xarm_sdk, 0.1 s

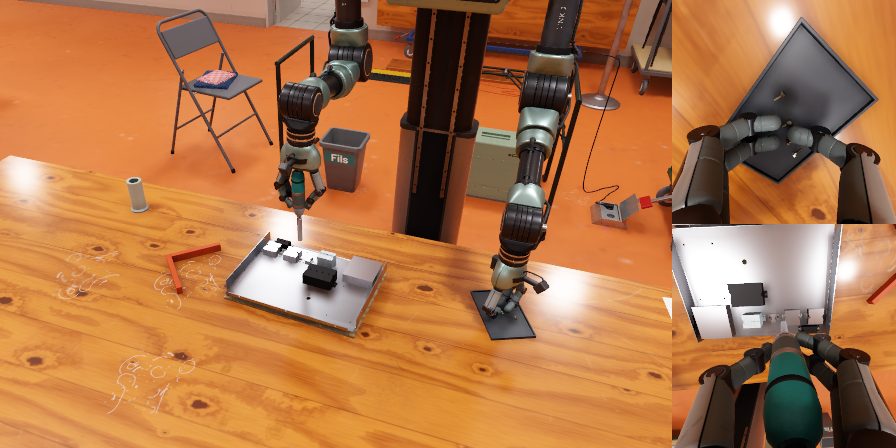R 371 -227 181, 1 -3 -100, -5 -100 3, 19, tips 0 -18 145, 12 20 146, -12 16 146. L 381 242 2, 0 1 -100, 87 -50 -1, 7, tips 0 12 129, 12 -11 131, -12 -11 130. Base. Camera 1317 167 827, -78 -26 -57, -32 95 2
right.set_servo_cartesian([371.4, -227.1, 180.7, 178.5, -0.9, -2.7])
right.set_gripper_position(125)
right.move_thumb(0.0, -17.8, 144.8)
right.move_index(11.5, 19.8, 146.1)
right.move_middle(-11.5, 15.9, 145.8)
left.set_servo_cartesian([380.7, 242.1, 2.3, -179.6, -0.2, 60.3])
left.set_gripper_position(45)
left.move_thumb(0.0, 12.5, 129.3)
left.move_index(11.5, -11.2, 130.5)
left.move_middle(-11.5, -11.4, 130.5)
base.move(0.0, 0.0, 0.0)

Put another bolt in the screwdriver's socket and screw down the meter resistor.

right.set_servo_cartesian([371.3, -226.9, 181.4, 178.5, -0.9, -2.7])
right.set_gripper_position(26)
right.move_thumb(0.0, 6.2, 133.7)
right.move_index(11.5, -4.6, 135.4)
right.move_middle(-11.5, -0.4, 139.1)
left.set_servo_cartesian([380.5, 241.8, 1.5, -179.6, -0.2, 60.3])
left.set_gripper_position(19)
left.move_thumb(0.0, 9.4, 129.2)
left.move_index(11.5, -8.1, 130.4)
left.move_middle(-11.5, -8.3, 130.4)
